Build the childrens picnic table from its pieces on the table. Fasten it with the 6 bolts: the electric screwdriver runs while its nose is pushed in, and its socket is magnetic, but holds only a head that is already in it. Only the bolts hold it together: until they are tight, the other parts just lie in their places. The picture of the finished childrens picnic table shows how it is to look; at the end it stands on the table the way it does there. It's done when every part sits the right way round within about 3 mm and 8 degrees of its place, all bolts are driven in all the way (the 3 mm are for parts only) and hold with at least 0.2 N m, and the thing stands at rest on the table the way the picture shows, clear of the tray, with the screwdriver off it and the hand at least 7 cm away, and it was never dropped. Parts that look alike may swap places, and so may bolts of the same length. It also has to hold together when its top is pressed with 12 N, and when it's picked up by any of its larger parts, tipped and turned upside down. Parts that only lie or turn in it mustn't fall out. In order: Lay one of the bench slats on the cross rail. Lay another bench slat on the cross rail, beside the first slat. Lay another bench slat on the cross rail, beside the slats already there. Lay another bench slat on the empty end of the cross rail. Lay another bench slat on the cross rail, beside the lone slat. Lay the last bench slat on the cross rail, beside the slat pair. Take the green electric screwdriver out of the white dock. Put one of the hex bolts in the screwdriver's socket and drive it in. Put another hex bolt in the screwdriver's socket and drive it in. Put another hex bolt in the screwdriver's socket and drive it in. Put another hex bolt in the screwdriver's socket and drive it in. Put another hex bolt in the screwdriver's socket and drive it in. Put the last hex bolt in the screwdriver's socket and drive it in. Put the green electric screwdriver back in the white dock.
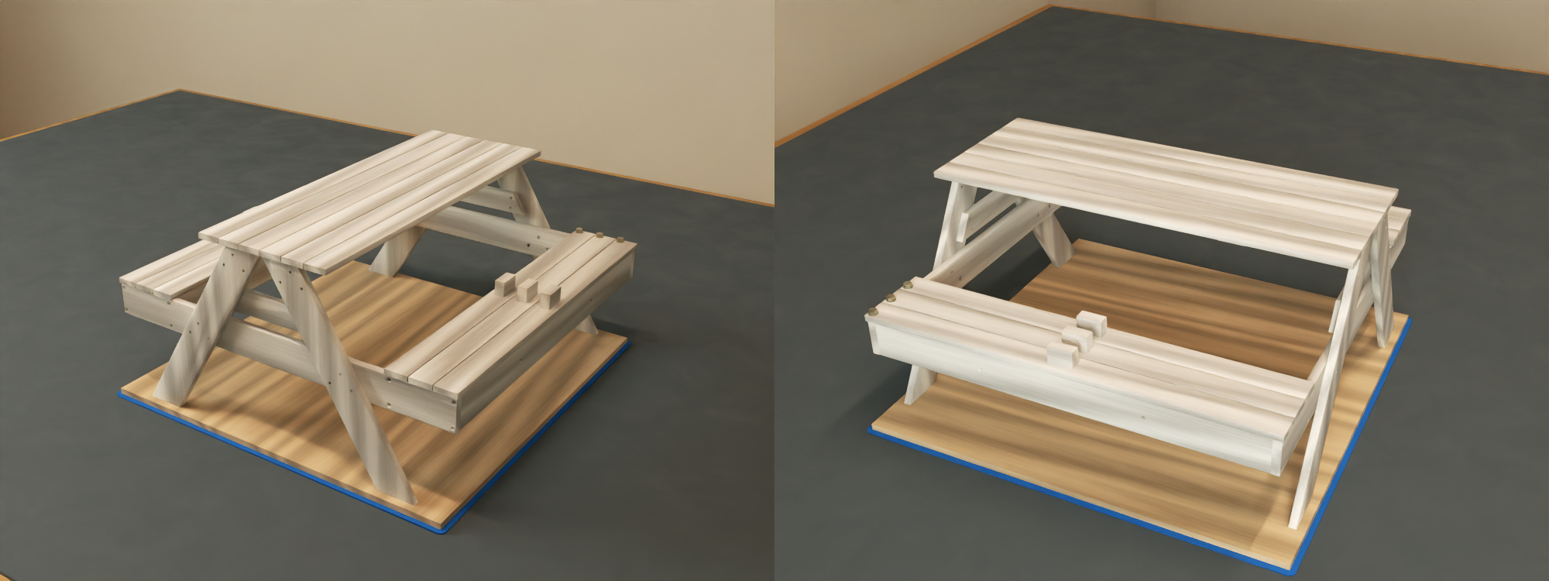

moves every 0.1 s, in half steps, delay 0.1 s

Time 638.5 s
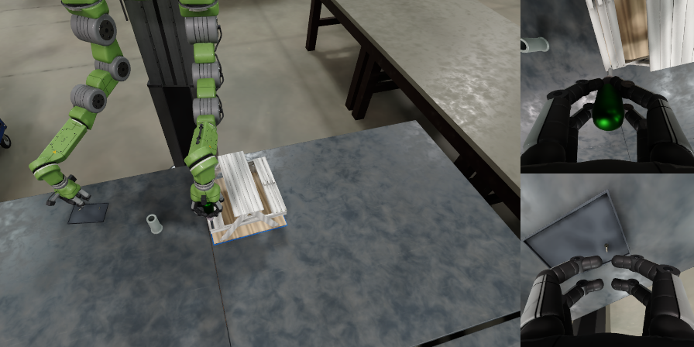C551 R310780431503600508406500534011t518487630i518514631m482513630r482487630e336691494 L458728390495600497600505501007t522511642i518487643m482493641r482511642e455683467

hold
hold
hold
hold
hold
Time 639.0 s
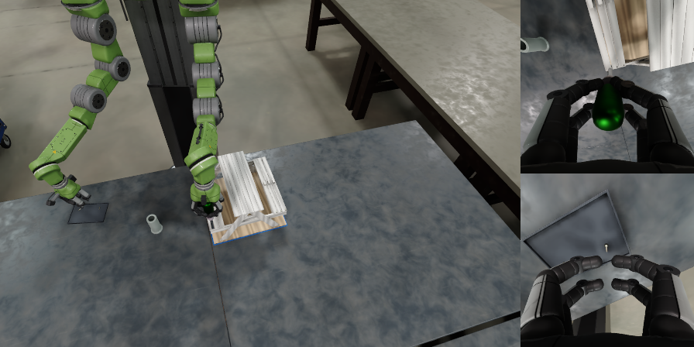C551 R310780431503600508406500534011t518487630i518514631m482513630r482487630e336691494 L458728390495600497600505501007t522511642i518487643m482493641r482511642e455683467

hold
hold
hold
hold
hold
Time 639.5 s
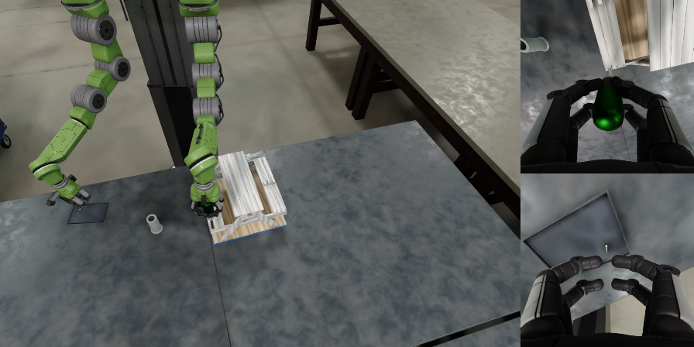C551 R310780431503600508406500534011t518487630i518514631m482513630r482487630e336691494 L458728390495600497600505501007t522511642i518487643m482493641r482511642e455683467

hold
hold
hold
hold
hold
